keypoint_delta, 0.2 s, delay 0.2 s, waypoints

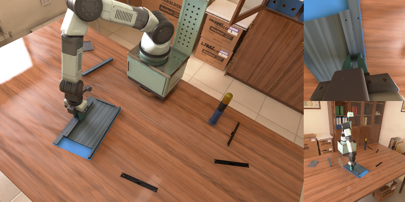R -249 916 599, -1 100 0, -93 -1 36, 20. Camera 1703, 10 78 62, 99 -12 0

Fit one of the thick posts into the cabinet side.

R501502500506500498498500502
